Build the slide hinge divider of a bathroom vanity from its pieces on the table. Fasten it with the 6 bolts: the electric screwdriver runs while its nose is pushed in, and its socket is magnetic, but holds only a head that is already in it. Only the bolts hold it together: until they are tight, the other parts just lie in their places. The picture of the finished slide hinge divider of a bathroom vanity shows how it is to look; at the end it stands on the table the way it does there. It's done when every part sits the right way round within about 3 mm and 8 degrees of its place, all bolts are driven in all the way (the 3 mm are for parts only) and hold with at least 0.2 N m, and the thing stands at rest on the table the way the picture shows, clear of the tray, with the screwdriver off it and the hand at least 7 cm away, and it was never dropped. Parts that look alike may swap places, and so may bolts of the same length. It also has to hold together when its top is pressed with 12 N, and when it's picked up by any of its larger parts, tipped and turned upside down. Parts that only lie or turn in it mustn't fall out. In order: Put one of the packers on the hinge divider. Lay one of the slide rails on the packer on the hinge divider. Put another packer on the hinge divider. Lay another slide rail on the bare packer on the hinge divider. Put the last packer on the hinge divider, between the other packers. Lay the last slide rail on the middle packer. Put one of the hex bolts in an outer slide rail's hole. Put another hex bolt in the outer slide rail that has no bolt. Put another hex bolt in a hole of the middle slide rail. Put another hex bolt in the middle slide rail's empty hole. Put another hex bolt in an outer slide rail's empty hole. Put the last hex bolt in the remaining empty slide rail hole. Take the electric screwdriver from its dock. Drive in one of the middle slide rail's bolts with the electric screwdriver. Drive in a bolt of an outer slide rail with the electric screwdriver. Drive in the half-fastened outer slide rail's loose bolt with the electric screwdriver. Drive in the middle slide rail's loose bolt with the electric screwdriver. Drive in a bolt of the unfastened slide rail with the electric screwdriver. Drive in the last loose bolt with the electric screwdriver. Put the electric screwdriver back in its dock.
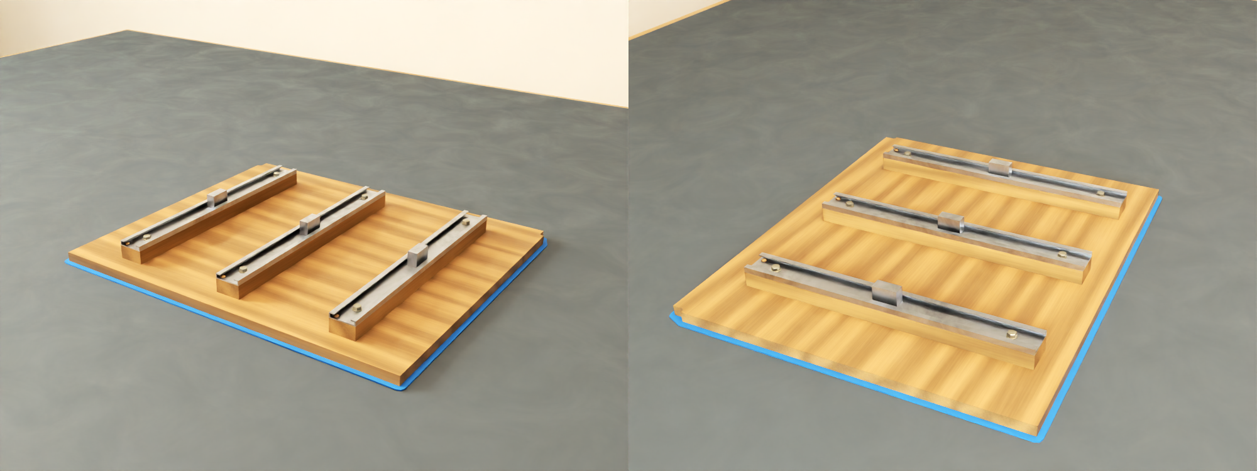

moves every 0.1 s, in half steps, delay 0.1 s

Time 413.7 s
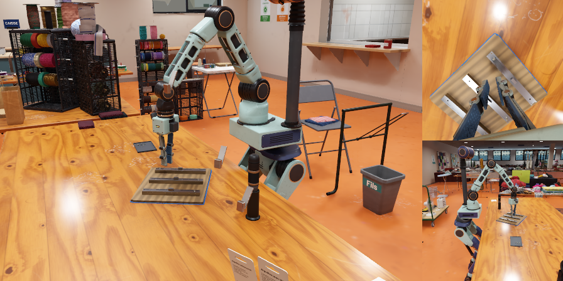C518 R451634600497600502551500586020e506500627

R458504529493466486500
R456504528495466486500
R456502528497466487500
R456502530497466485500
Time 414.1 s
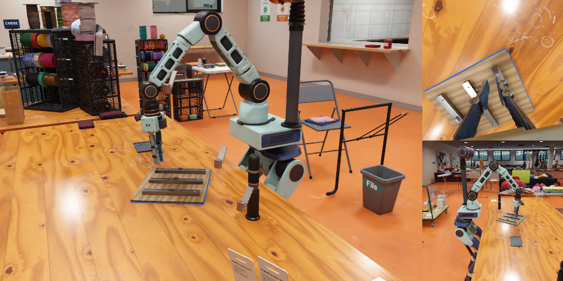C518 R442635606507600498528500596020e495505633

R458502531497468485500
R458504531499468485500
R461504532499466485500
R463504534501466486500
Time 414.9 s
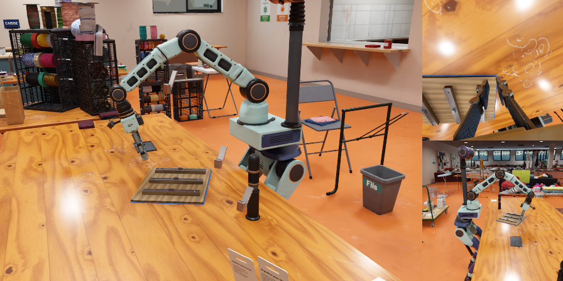C518 R425636621529595507477500597020e475522639

R480504547507468487500
R484502548507468487500
R485502552507466487500
R487500554509466488500
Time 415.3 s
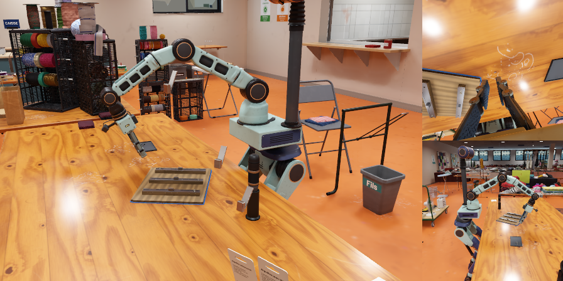C518 R421637632536592519454500589020e469531639

R489502555509466488500
R489504555511466488500
R486502556511466490500
R489502555513466491500
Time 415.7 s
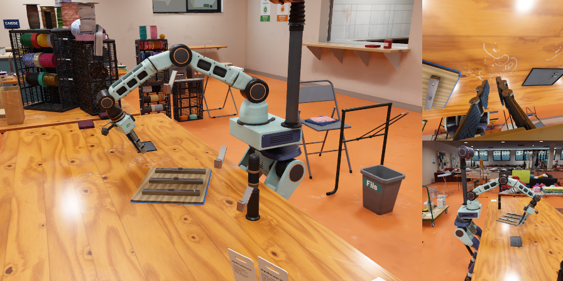C518 R418637644537586534433500574020e467536639

R489502555513468491500
R487502554513466491500
R486502556514466493500
R485502554514466493500
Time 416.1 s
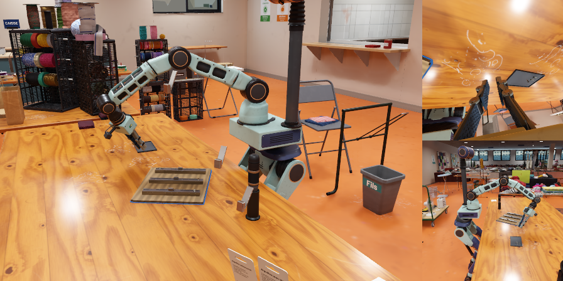C518 R416637656533580550416500555020e466538638

R485502554514466493500
R485502554515466496500
R487500552515466497500
R485500552515466497500
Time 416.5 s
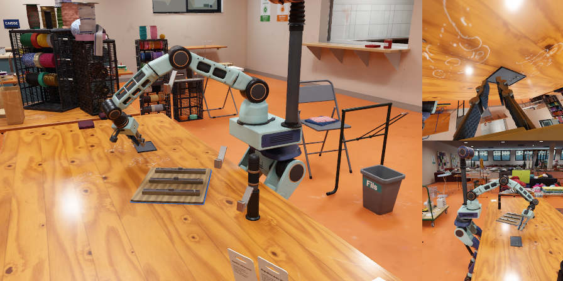C518 R413638668522573565405500532020e467537637

R485502554515466497500
R482502555515466499500
R485502554514466501500e509484498
R487502554516466502500
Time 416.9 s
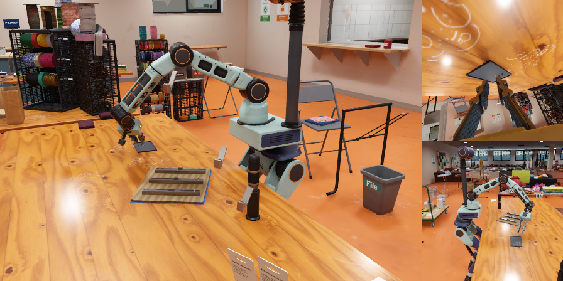C518 R409638680505564576400500506020e469534635

R488504551514468501500
R487506544512472501500
R491510537512476503500
R493518527510480502500
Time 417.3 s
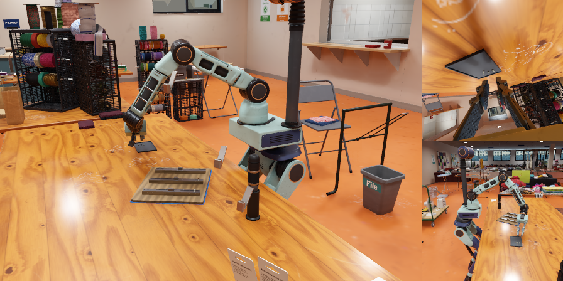C518 R407639691486556582402500483020e470531634

R494520517506486501500
R495520511504492501500
R499516506502496500500
R500512502
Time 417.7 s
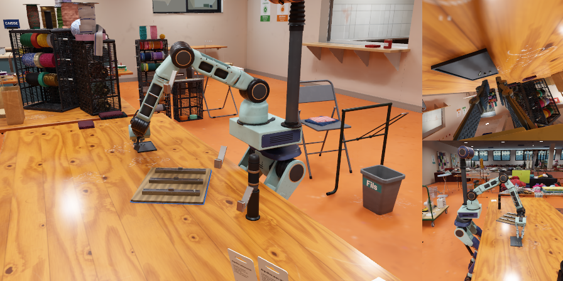C518 R405643696476552582404500472020e470534631

R500508500
hold
hold
R500500500
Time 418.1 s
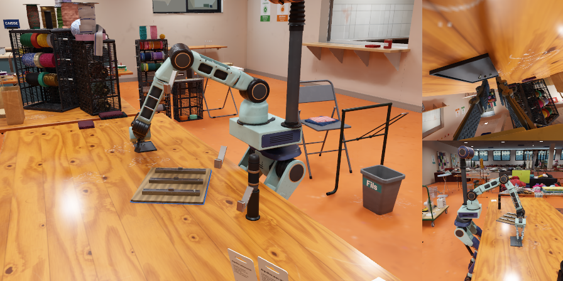C518 R405645696475551582404500471020e469536631

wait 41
R500500500500500500491
R500502502
R499506506
R498512510
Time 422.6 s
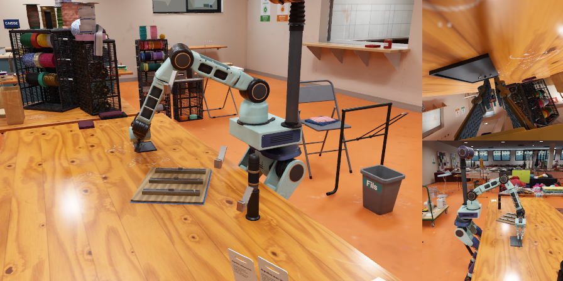C518 R405645697475551582404500471011e469536631

R499516512
R500514510
R501510506
R499506504
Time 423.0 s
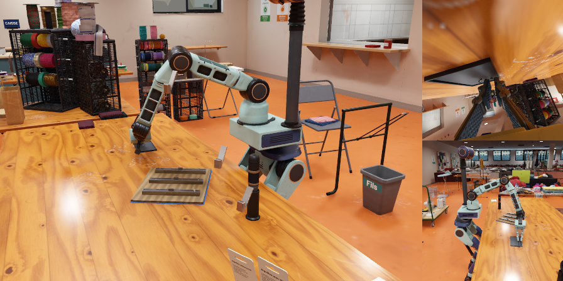C518 R405648699475551582404500471011e467538631

R499504504
R497502505
R496500507
R497498505
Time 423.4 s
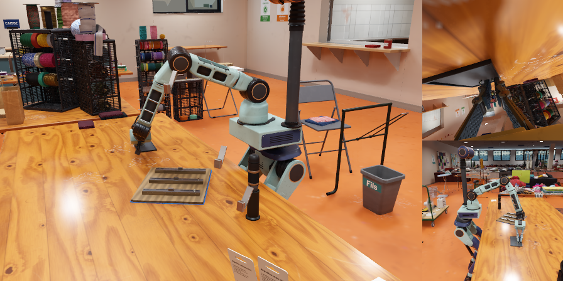C518 R405649700475551582404500471011e467539632

R497498503
R500500502
R500502500
R500504500
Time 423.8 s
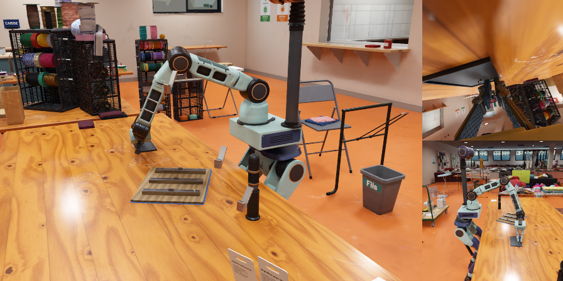C518 R405649700475551582404500471011e467539632

R499506498
hold
hold
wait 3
R500504498498500500494
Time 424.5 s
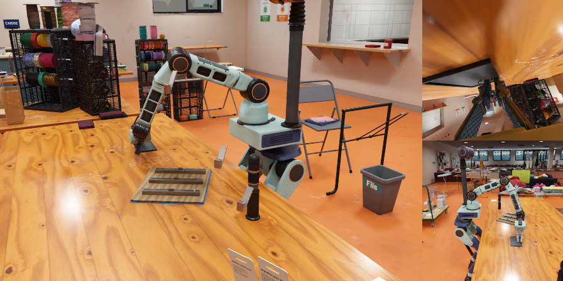C518 R405649700475551582404500472011e467540632

R500502498
hold
hold
hold
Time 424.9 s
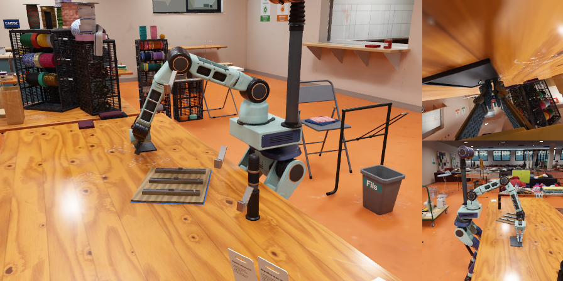C518 R404649700475552582404500472006e467540632

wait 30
R500496500
R500488500
R500476498
R501466494498500500500
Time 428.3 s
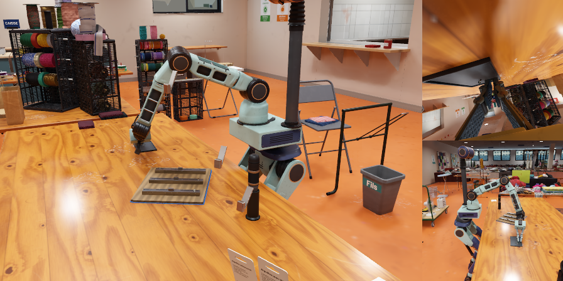C518 R405648700475552582404500471006e467538632

R507462481492502498500
R511464470486504497500
R516470452483506496500
R521478437477508492500
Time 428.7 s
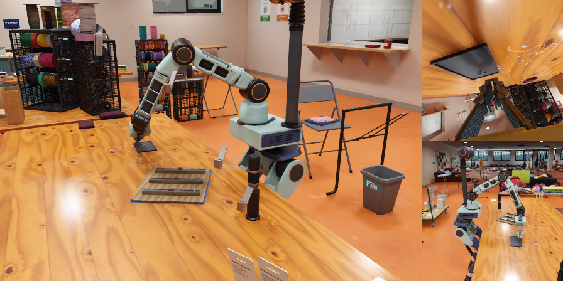C518 R406641696477557579404499473006e471530634

R527486422471508491500
R529492412467508492500
R531496405465510492500
R532496401465512492500
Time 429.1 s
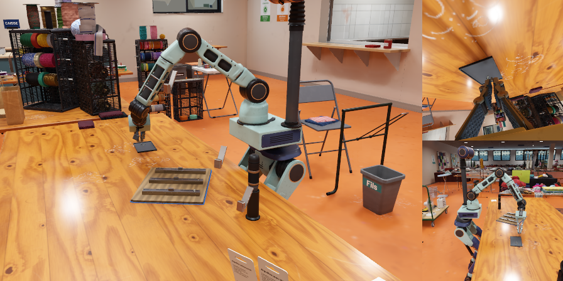C518 R411637680484572567403499478006e478519638

R532496403465510493500
R533498407463510493500
R535498408463510493500
R537498408462510495500
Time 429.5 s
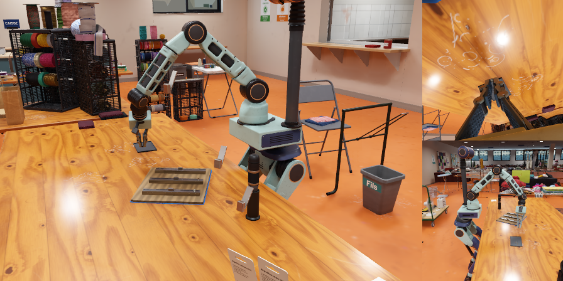C518 R418636659492588547401499485006e483512643

R535498406462510495500
R533496405462510495500
R529494404462510495500
R529492404462510497500
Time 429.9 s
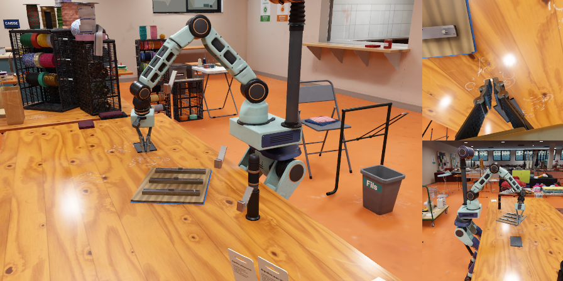C518 R426635638497598522400499492006e487508648

R529492406464510497500
R528492408464510497500
R531494407461510499500e504494534
R531494405461510501500
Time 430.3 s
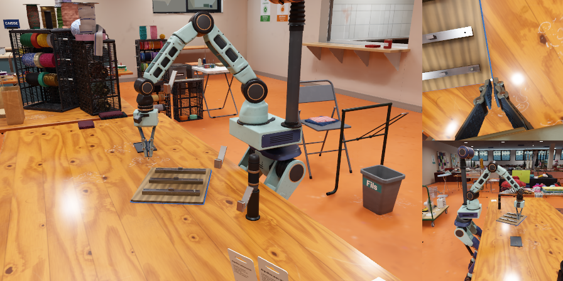C518 R432633618499600496400499500006e489505653

R530496411465510500500
R526498418467508500500
R522506433473508502500
R519512449479506501500
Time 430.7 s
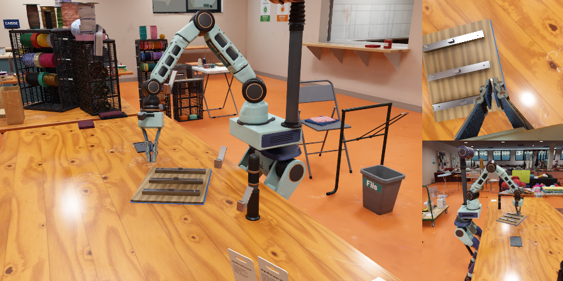C518 R438632598497595470400499507006e490504658

R513520462484504500500
R507526479490502500500
R504528491
R503526495498500500500
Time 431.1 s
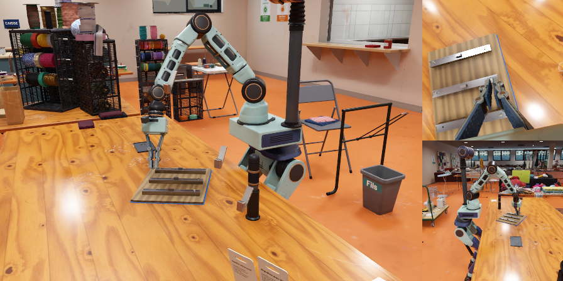C518 R441636590495591460401499510006e486508661

R500518500
R500510502
hold
R500502500
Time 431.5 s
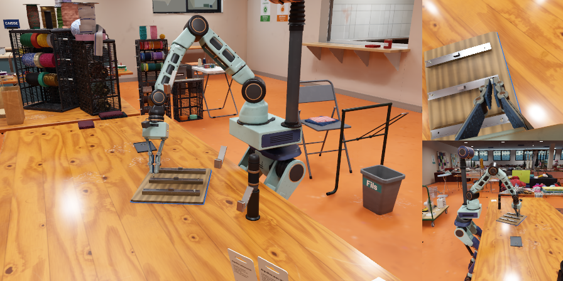C518 R442640590496591459401500510006e483510661

hold
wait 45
R502504500
R502506500
R500510500
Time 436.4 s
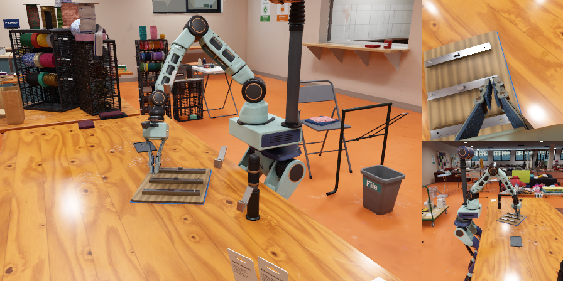C518 R442641590495591459401500510006e483510660

R500510500
R500510498
R502510500
R500508500
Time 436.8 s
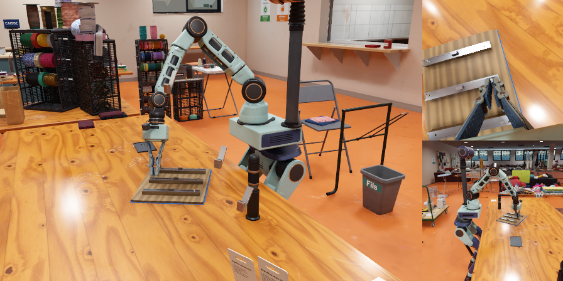C518 R442643590496591459400500510006e482511660

hold
hold
hold
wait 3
R500500500500500500509
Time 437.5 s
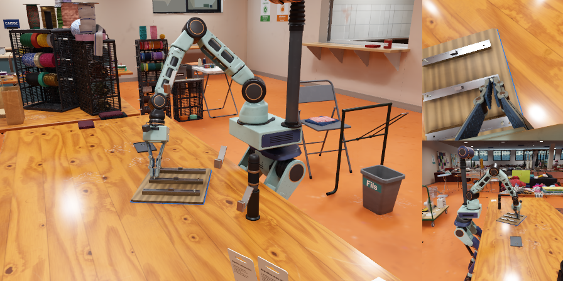C518 R442644590496591459401500510006e481512660

hold
hold
hold
hold
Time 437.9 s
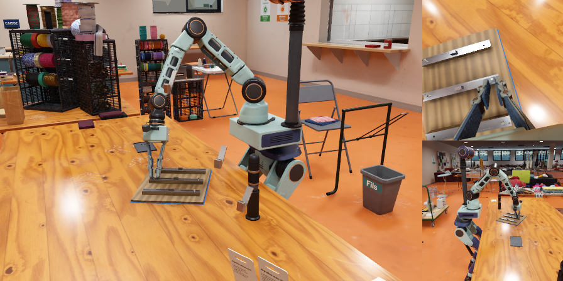C518 R442644590496591459401500510015e481512660

hold
hold
hold
hold
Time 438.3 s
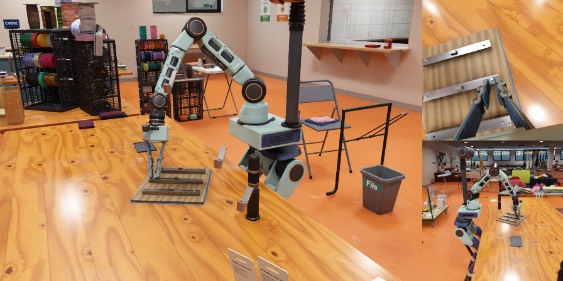C518 R442644590496591459401500510015e481512660

hold
hold
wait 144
R500500500500500500505
R500496498
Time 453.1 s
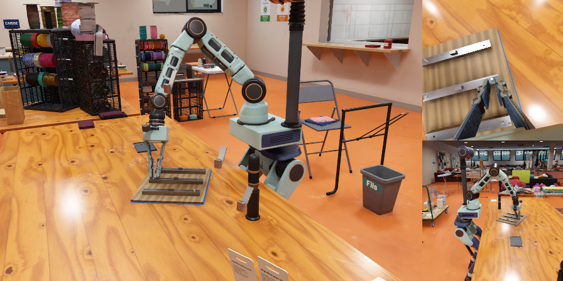C518 R442644590496591459401500510015e481512660

R500488498
R500478500
R499468504500502500500
R498466510502506499500
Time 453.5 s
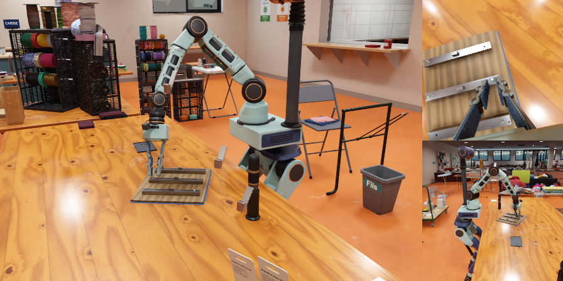C518 R442641589495591459401500510020e483510660

R496466516506512499500
R494474523508518500500
R493482529509522498500
R489492536511526497500
